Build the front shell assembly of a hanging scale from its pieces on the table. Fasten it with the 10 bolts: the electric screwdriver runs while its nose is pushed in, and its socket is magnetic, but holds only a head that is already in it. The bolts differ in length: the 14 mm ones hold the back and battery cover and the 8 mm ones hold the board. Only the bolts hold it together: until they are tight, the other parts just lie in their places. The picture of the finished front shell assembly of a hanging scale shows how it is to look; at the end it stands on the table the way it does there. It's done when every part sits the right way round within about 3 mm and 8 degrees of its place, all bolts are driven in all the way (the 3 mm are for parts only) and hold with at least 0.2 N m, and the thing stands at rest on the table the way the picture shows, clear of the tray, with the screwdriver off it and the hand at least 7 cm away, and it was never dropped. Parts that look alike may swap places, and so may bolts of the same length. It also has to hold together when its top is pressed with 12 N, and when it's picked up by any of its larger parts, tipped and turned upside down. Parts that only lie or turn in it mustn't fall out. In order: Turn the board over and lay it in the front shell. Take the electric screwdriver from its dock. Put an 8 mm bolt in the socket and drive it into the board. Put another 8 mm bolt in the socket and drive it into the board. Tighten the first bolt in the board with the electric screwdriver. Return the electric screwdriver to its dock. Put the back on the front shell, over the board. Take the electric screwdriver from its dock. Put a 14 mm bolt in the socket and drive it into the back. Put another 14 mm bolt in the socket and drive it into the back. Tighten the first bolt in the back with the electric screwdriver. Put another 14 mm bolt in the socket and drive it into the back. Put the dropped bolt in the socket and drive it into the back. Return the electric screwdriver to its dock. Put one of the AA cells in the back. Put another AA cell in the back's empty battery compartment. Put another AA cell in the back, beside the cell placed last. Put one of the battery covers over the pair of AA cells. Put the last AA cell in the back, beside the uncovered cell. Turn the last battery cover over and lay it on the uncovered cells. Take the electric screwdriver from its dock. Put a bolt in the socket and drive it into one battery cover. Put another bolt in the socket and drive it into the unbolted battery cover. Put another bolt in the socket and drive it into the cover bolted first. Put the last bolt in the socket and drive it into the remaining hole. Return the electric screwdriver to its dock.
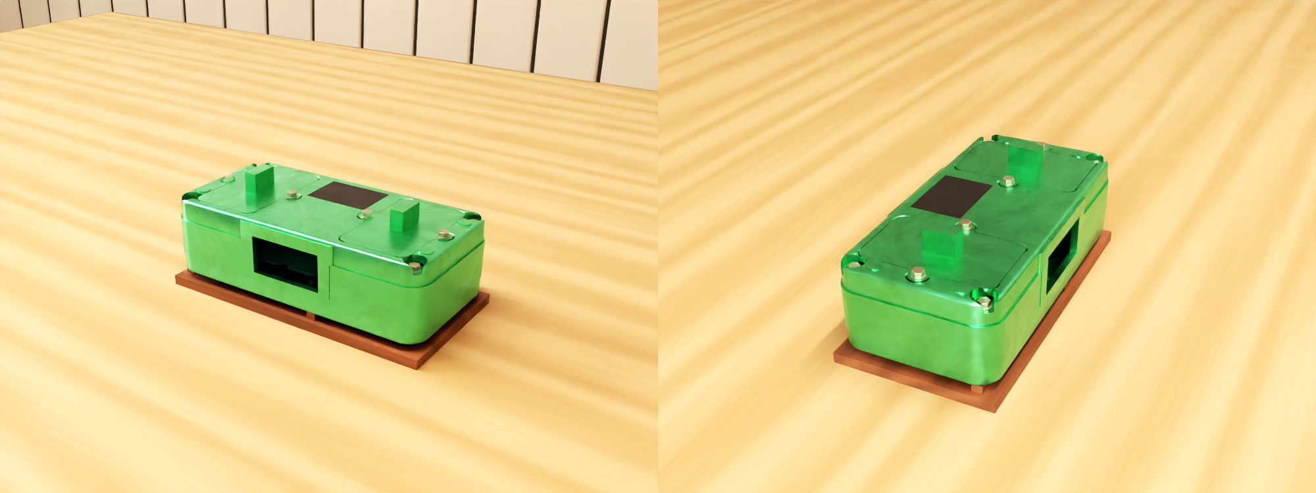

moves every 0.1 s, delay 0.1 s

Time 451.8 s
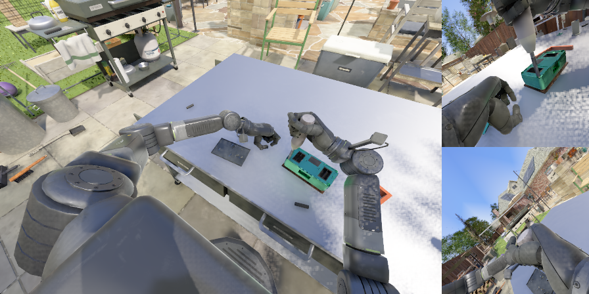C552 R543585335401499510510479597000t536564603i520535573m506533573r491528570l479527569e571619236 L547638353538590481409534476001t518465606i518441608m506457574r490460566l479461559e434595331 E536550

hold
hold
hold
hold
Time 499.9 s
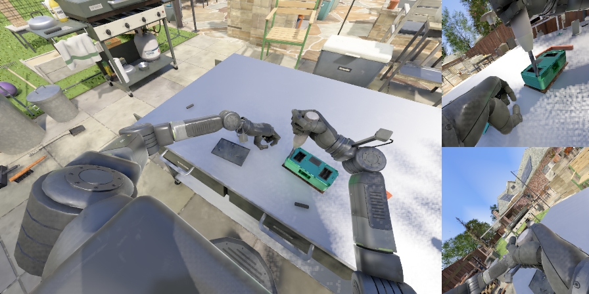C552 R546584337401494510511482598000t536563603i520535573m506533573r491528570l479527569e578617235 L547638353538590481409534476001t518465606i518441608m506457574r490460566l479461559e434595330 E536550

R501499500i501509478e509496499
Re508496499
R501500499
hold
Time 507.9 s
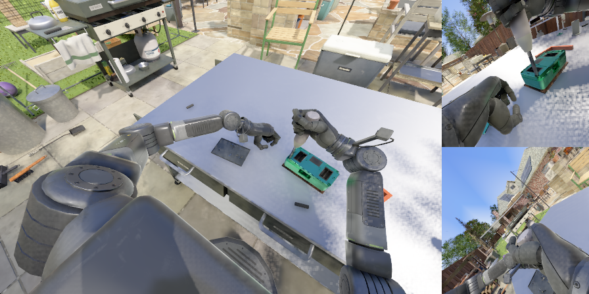C552 R546584337401494510511483598000t536563603i519535573m506533573r491528570l479527569e573618237 L547638353538590481409534476001t518465606i518441608m506457574r490460566l479461559e434595330 E536550

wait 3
Rr498512480
hold
hold
Ri502509478
hold
R501499499
hold
R501500499
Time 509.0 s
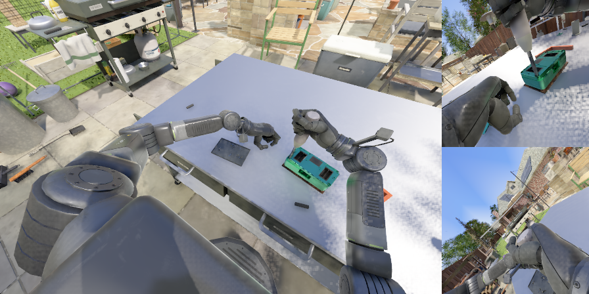C552 R546584337401494510511482598000t537563603i520535573m506533573r491528570l479527569e573618237 L547638353538590481409534476001t518465606i518441608m506457574r490460566l479461559e434595330 E536550

R501500498
Ri501509478
R502500498
R502499498
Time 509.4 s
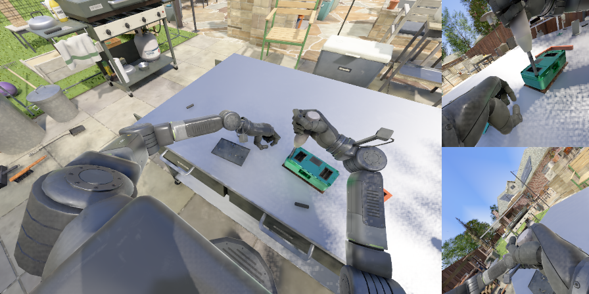C552 R547584337401494510511482598000t537563603i520535573m506533573r491528570l479527569e573618238 L547638353538590481409534476001t518465606i518441608m506457574r490460566l479461559e434595331 E536550

R503499499
hold
R502499500
R501499500m499508481
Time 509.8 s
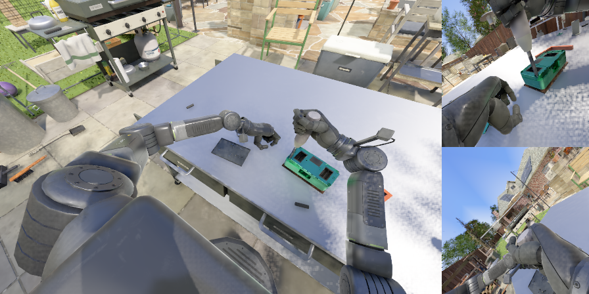C552 R547584337401494510511482598000t537563603i520535573m506533573r491528570l479527569e573618238 L547638353538590481409534476001t518465606i518441608m506457574r490460566l479461559e434595331 E536550

R500499500
R499498499
R499497497
hold
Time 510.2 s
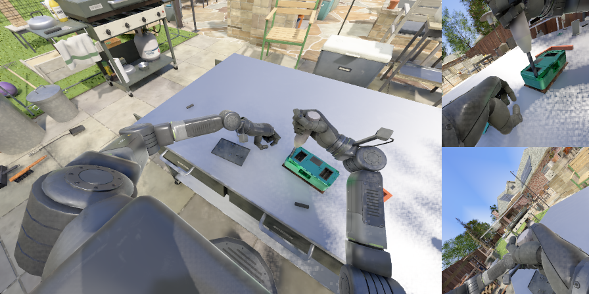C553 R547585338401494511511483598000t537563603i520535573m505533573r491528570l479527569e573618238 L547638353538590481409534476001t518465606i518441608m506457574r490460566l479461559e434595330 E536550

R500499497
hold
hold
R501498499
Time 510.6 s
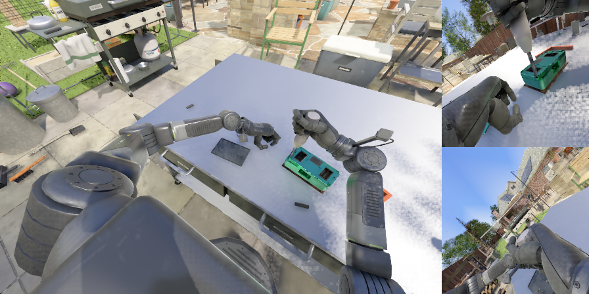C553 R547585337401494510511482598000t537563603i520535573m505533573r491528570l479527569e573618237 L547638353538590481409534476001t518465606i518441608m506457574r490460566l479461559e434595330 E536550

Rr499512480
hold
Re493501503
hold
hold
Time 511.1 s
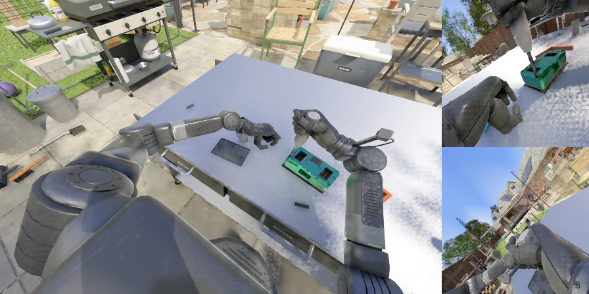C553 R547585337401494510511482598000t537563603i520535573m505533573r491528570l479527569e571618238 L547638353538590481409534476001t518465606i518441608m506457574r490460566l479461559e434595330 E536550

hold
hold
hold
hold
hold
